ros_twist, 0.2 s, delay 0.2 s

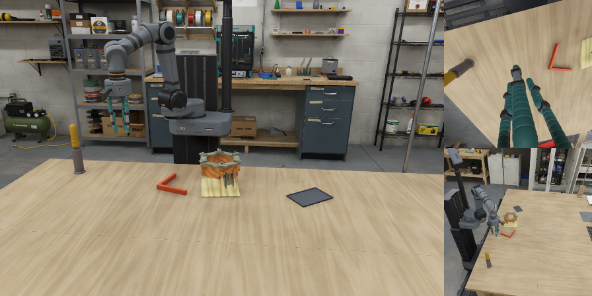R 406 -219 216, 0 0 -100, -50 87 0, 41. Base. Camera 1675 315 595, -94 -9 -33, -10 100 0

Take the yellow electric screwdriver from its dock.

twist: {linear: {x: -0.025, y: -0.205, z: 0.073}, angular: {x: 0.00, y: 0.00, z: 0.22}}
gripper: {position: 0.060}
cmd_vel: {linear: {x: 0.000, y: 0.000}, angular: {z: 0.00}}
